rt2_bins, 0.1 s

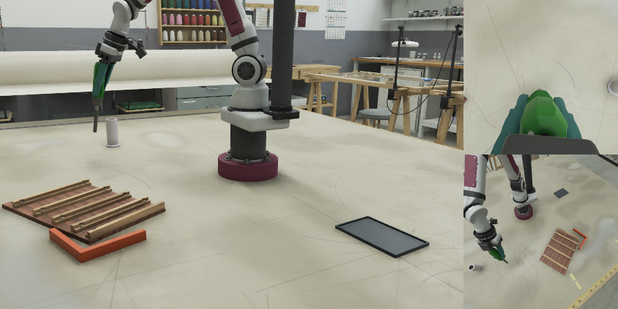R 349 -277 219, 34 -18 -92, -55 -84 -3, 29. Camera 574 1058 379, -43 -87 -26, -90 44 0

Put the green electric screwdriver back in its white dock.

0 120 111 131 130 131 126 255
